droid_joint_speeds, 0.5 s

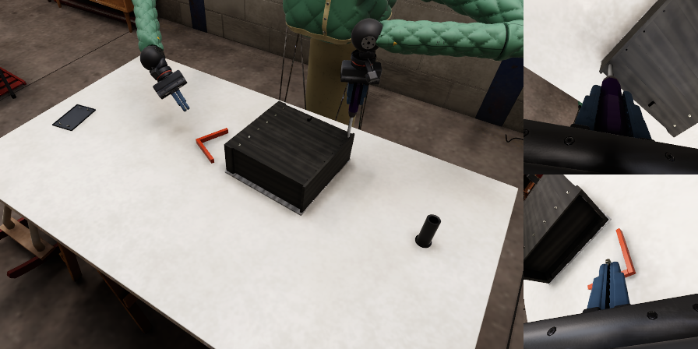R joints 56 67 -79 112 -67 35 -30, 681 -236 905, 19 78 -60, 81 -47 -35, 2. L joints 76 74 -82 139 83 -89 -90, 501 317 1037, 0 0 -100, 43 -90 0, 27. Torso joints 746. Base. Camera 1524 628 1758, -59 -38 -71, -54 84 0

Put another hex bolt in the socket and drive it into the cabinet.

[-0.03, -0.13, -0.01, 0.17, -0.27, -0.25, -0.41, 1.00, 0.00, 0.00, 0.00, 0.00, 0.00, 0.00, 0.00, 0.84, -0.001, 0.000, 0.000, 0.000]
